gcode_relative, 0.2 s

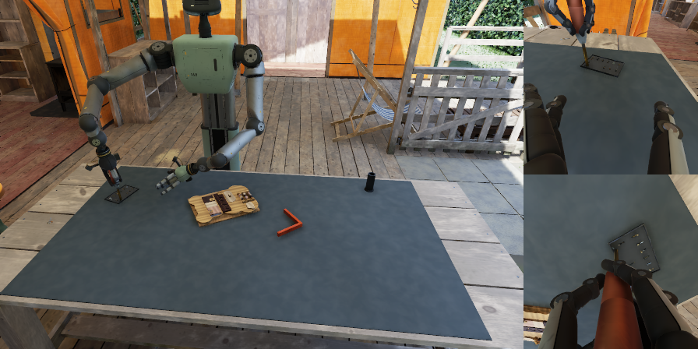R 519 -383 128, -7 9 -99, -69 -72 -2, 27, tips 0 -15 143, 23 -4 146, 0 30 146, -23 -1 145. L 420 -177 88, 0 -91 -42, -100 0 0, 126, tips 0 76 145, 23 -102 130, 0 -74 147, -23 -102 129. Base. Camera 1809 462 987, -85 -9 -52, -10 99 0

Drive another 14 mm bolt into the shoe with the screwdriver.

T1 G91 G1 X4.1 Y3.7 Z0.9 A0.0 B0.0 C-2.3 S11.9
T1 M100 (index) 0.0 -1.3 -0.5
